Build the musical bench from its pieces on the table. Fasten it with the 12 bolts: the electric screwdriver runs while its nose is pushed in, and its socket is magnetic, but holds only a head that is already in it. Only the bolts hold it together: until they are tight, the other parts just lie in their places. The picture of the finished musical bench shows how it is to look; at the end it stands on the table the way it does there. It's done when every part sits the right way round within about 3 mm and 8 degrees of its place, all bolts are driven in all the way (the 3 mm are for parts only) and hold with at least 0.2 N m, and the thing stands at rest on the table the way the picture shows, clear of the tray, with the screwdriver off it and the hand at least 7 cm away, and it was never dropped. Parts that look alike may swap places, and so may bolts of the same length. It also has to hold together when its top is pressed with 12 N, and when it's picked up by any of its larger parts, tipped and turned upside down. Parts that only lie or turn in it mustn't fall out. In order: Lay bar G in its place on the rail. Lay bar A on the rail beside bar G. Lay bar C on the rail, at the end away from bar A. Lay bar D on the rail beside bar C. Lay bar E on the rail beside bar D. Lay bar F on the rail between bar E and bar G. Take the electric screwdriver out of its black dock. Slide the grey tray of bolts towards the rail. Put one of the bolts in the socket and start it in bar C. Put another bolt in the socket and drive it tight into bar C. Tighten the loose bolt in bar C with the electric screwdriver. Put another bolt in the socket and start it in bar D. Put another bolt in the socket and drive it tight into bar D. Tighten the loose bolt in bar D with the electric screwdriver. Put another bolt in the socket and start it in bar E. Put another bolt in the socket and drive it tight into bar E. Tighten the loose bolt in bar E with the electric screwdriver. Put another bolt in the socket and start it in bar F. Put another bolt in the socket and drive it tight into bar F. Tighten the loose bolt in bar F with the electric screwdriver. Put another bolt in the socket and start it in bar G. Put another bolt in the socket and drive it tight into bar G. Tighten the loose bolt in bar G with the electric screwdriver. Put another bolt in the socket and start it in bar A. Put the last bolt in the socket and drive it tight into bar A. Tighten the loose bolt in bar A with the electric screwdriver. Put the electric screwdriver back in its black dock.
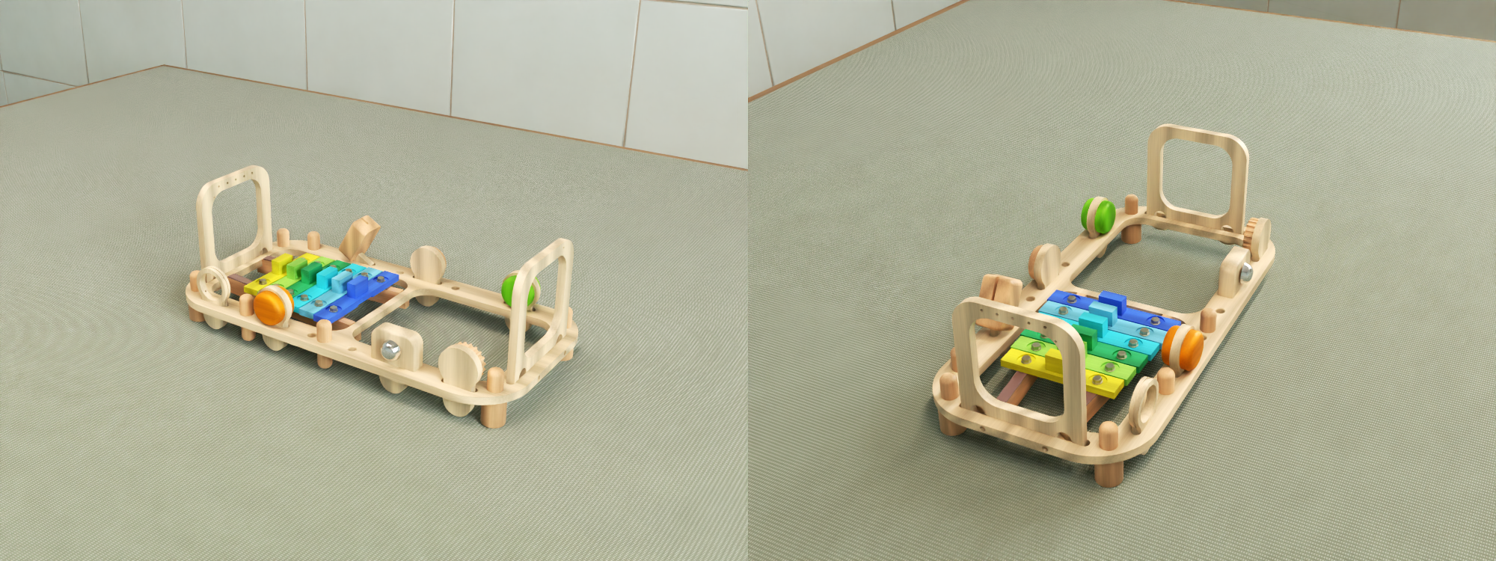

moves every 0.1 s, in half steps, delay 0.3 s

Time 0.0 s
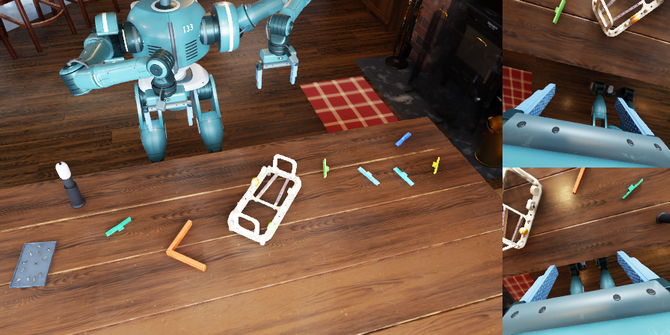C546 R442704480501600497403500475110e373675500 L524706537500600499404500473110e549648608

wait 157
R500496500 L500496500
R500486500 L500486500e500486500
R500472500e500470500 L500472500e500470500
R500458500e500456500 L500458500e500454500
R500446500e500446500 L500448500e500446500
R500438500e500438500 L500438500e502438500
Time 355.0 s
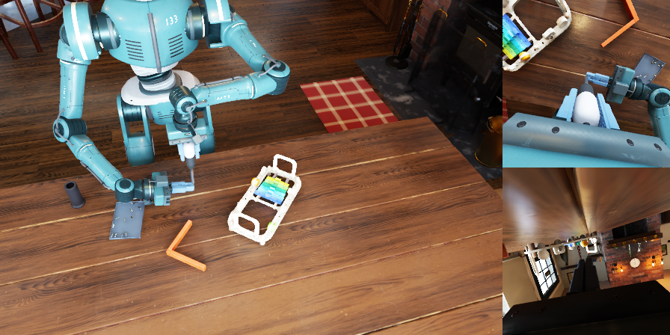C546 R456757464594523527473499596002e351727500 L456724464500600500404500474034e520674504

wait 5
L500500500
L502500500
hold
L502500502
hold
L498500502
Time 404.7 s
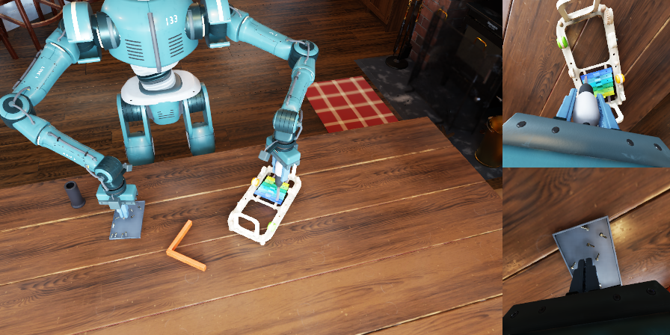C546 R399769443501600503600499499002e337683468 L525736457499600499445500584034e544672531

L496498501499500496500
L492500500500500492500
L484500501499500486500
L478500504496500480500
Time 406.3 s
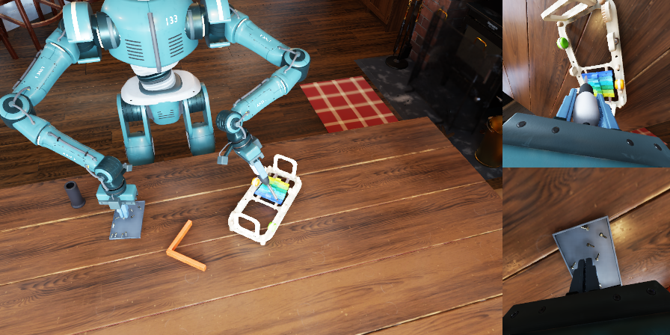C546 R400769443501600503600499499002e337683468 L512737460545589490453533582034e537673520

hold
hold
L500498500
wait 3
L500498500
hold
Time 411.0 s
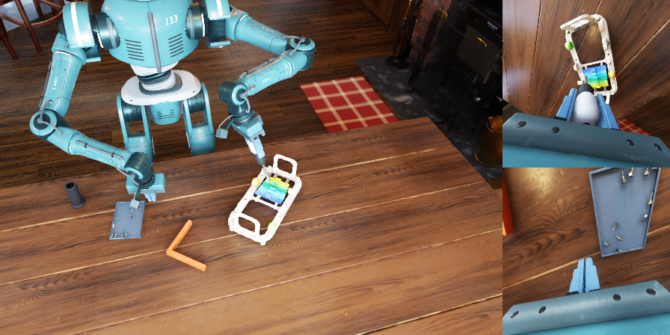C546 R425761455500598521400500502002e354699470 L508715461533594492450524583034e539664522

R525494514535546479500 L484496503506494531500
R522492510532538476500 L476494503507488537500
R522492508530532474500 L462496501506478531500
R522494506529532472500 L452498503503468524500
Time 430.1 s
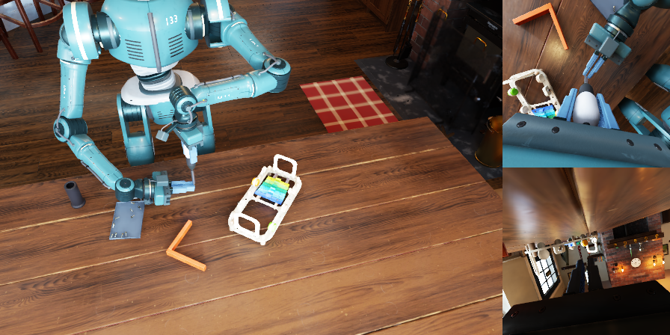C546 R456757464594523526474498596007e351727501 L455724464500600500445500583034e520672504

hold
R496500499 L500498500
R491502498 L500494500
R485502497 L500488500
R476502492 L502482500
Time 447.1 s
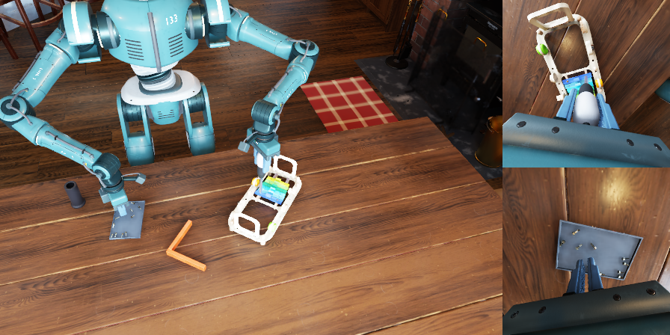C546 R399767446503600502548500412007e333687472 L511734465499600500445500583034e544672532

L500498502
L498498500
L498498498
L497498496
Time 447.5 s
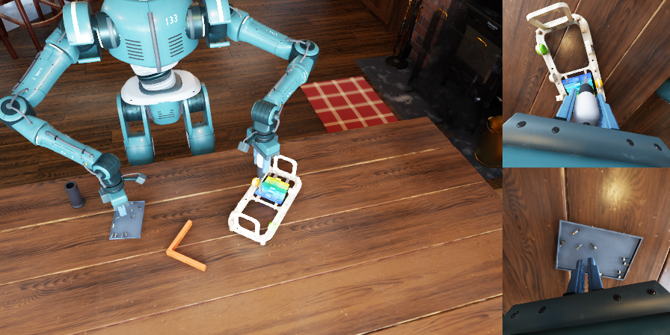C546 R399767446503600502548500412007e333687472 L511734465499600500445500583034e544672533

L500496498
L502496500
L504498499
L504500501
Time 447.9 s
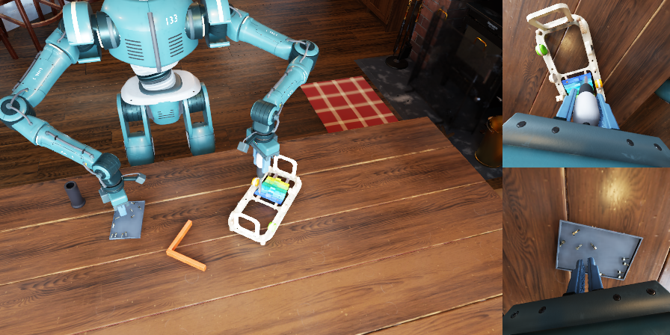C546 R399767446503600502548500412007e333687472 L511734464499600500445500583034e544672532

L501500504
hold
L496500503
hold
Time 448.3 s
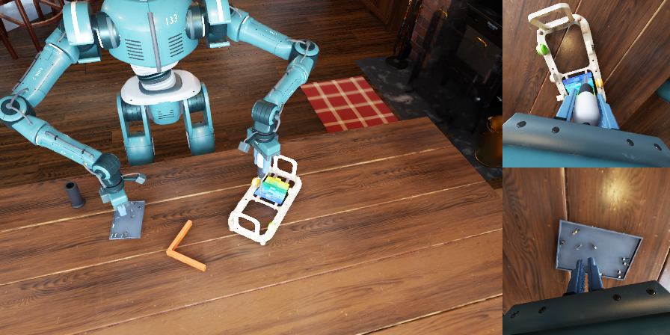C546 R399767446503600502548500412007e333687472 L511734465499600500445500583034e544672532

L498500498
hold
hold
hold
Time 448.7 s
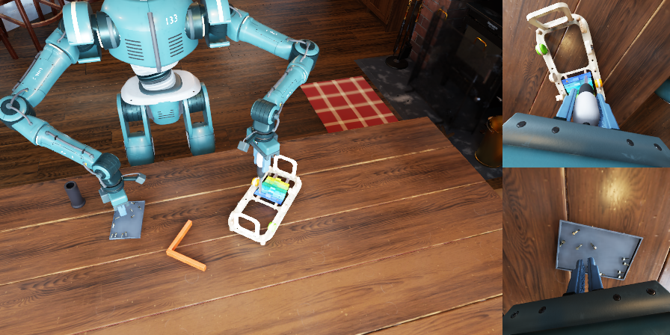C546 R399767446503600502548500412007e333687472 L511734465499600500445500583034e544672533

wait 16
L502500500
hold
hold
L502500500
L502500502
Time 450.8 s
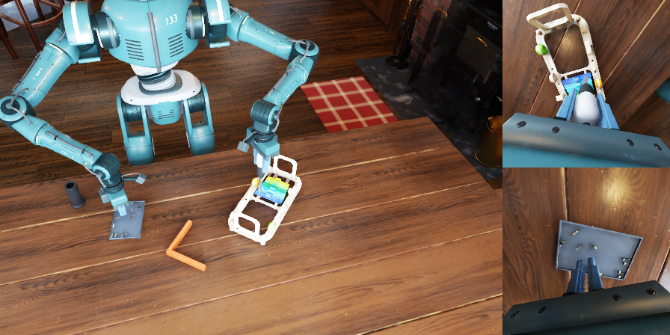C546 R399767446503600502548500412007e333687472 L511734465499600500445500583034e544672532

L500502502
L498502502
hold
L498502500
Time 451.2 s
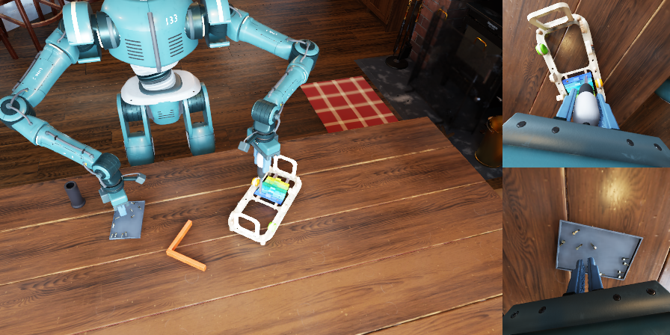C546 R399767446503600502548500412007e333687472 L511734465499600500445500583034e544672533

hold
L500502498
hold
L502502498
L502500500
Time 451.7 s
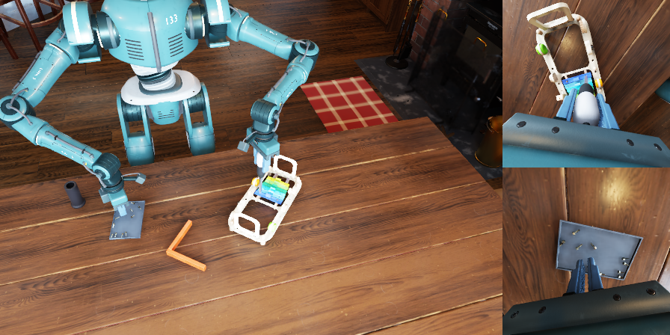C546 R399767446503600502548500412007e333687472 L511734465500600500445500583034e544672533

hold
L500502502
L498502502
hold
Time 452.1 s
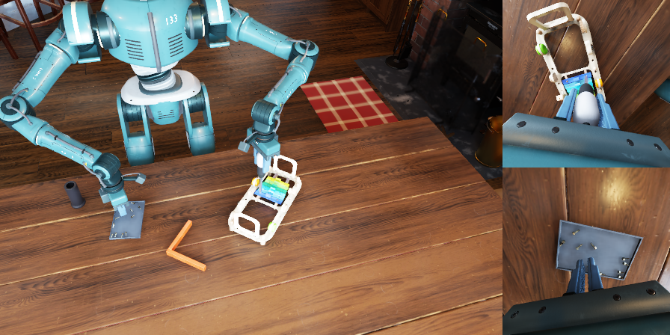C546 R399767446503600502548500412007e333687472 L511734465499600500445500583034e544672533

L498502500
L497500496
L499500494
L503498495
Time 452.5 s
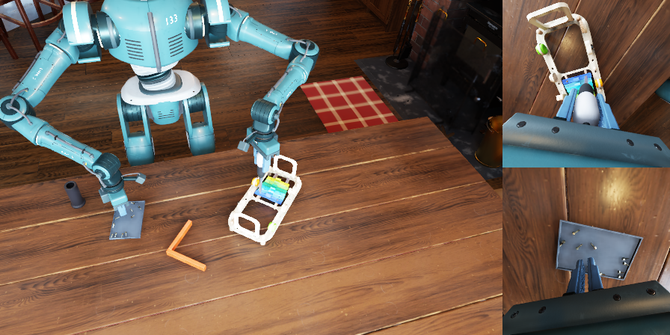C546 R399767446503600502548500412007e333687472 L511734465500600499445500583034e545672533

L504496499
L502498502
L500500502
hold
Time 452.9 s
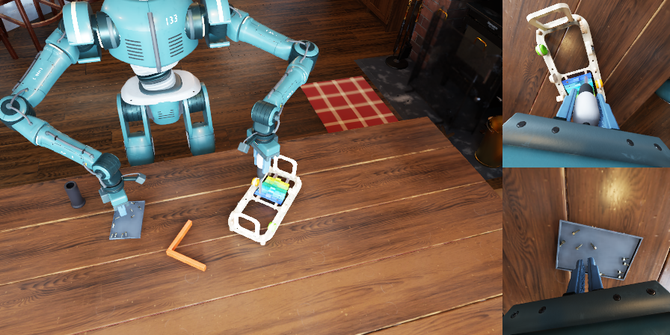C546 R399767446503600502548500412007e333687472 L511734464499600500445499583034e544673532

hold
hold
hold
hold
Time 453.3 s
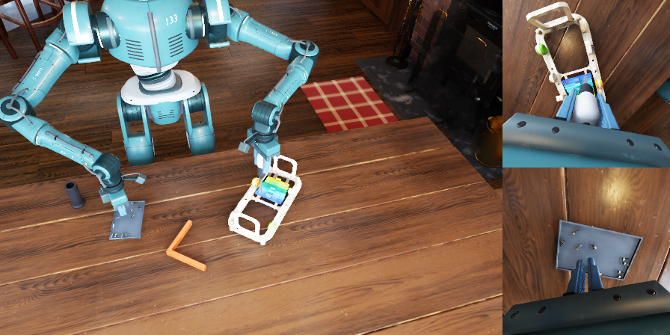C546 R399767446503600502548500412007e333687472 L511734465499600500445500583034e544673533

hold
hold
hold
hold
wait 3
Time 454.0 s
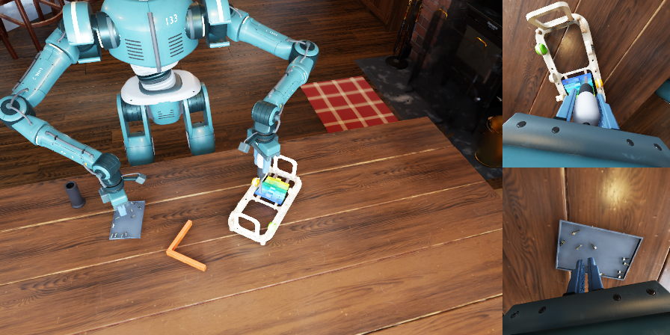C546 R399767446503600502548500412007e333687472 L511734465499600500445499583034e544673533

hold
hold
hold
hold
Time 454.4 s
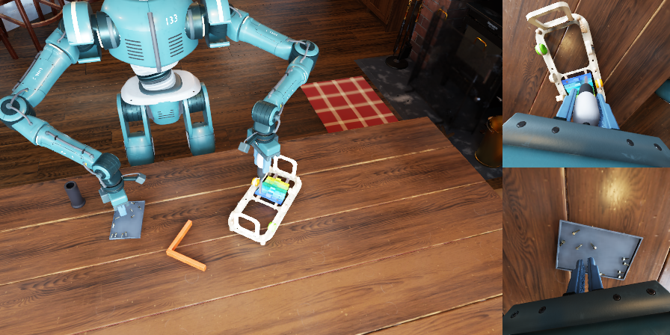C546 R399767446503600502548500412007e333687472 L511734465499600500445500583034e544673533

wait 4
L500500500
L502502500
L502504500
L500504502
L500504502
L500504500
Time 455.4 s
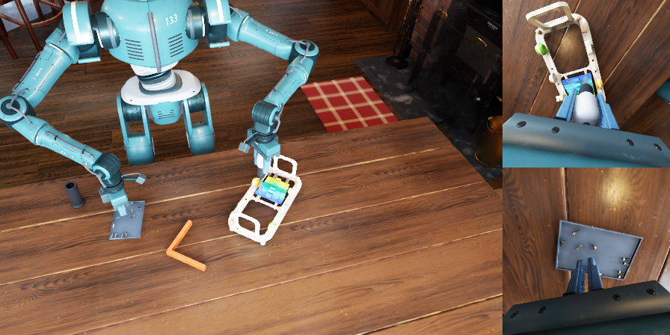C546 R399767446503600502548500412007e333687472 L511735465499600500445500583034e544673533

L500498500
hold
hold
hold
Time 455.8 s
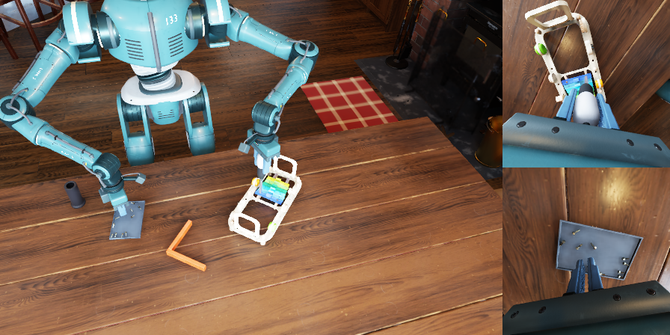C546 R399767446503600502548500412007e333687472 L511735465499600500445500583034e544673533

hold
hold
hold
hold
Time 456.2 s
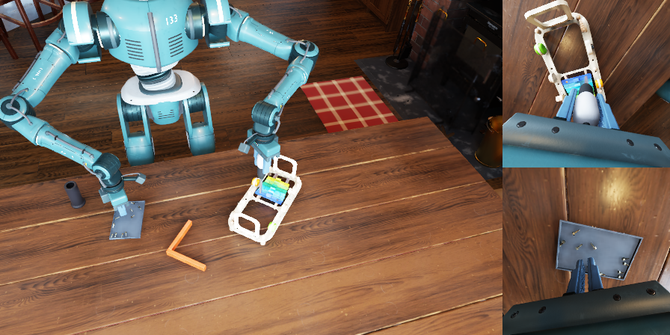C546 R399767446503600502548500412007e333687472 L511735465499600500445500583034e544673533

hold
hold
hold
hold
hold
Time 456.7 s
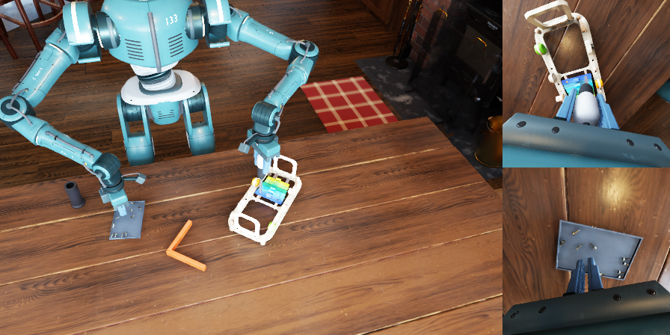C546 R399767446503600502548500412007e333687472 L511735465499600500445500583034e544673533

hold
hold
hold
hold
hold
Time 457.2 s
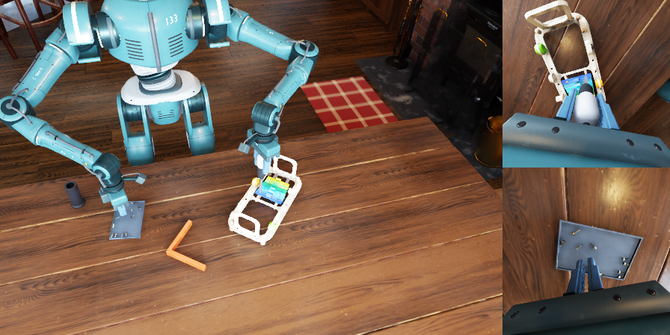C546 R399767446503600502548500412007e333687472 L511735465499600500445500583034e544673533

hold
hold
hold
L500500498
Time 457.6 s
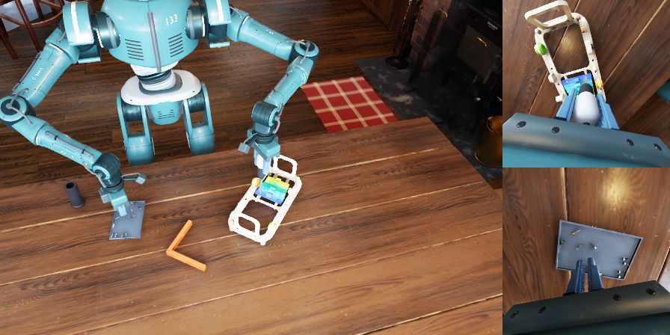C546 R399767446503600502548500412007e333687472 L511735465499600500445500583034e544673533

hold
L500500500
hold
L500500502
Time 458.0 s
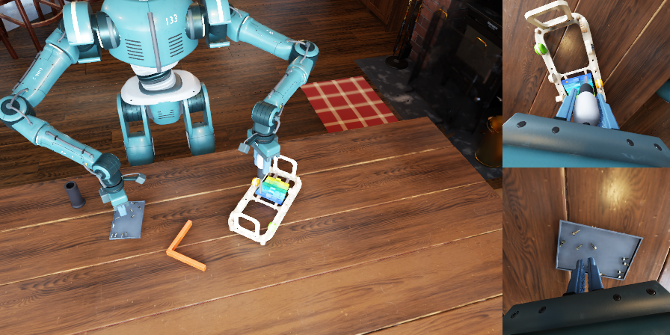C546 R399767446503600502548500412007e333687472 L511735465499600500445500583034e544673533

L498500502
hold
L498500498
L499500496
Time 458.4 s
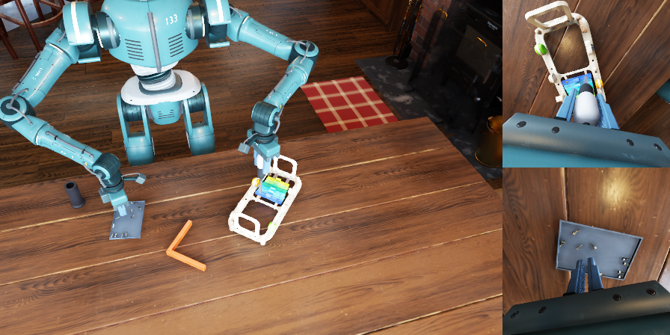C546 R399767446503600502548500412007e333687472 L511735465499600500445500583034e544673533

hold
L504498497
L504498499
L504498501
